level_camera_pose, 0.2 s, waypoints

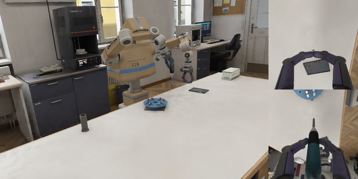R 258 376 1617, 37 92 13, -33 0 95, 24, tips 0 -19 145, 0 21 146. L 408 536 1730, -1 100 -5, -59 3 80, 0, tips 0 7 129, 0 -6 130. Base. Camera 643, -2 31 95, 100 7 0
R564594654537592513467500595024t500500500i500500500 L602634682499600495441503580000t500500500i500500500 B500500500

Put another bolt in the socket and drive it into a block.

R564594654537592512467501595010t500529485i500461478 L600633681493597475439516577000t500498499i500503498
